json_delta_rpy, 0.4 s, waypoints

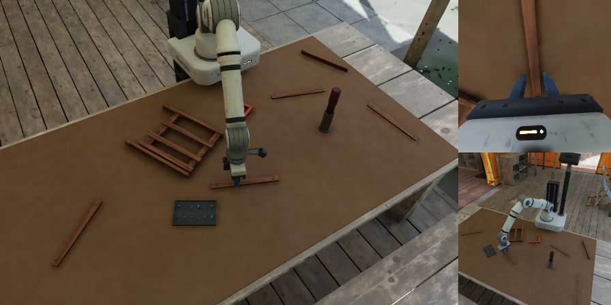R 624 -265 798, 0 0 -100, 90 -44 0, 36. Base. Camera 1200 -694 1849, -51 35 -78, 56 83 1

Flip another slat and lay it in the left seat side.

{"arm": {"position": {"x": 0.7, "y": -1.8, "z": -13.6}, "rotation": {"roll": 0.1, "pitch": 0.0, "yaw": -0.1}, "grip": 0.30}}
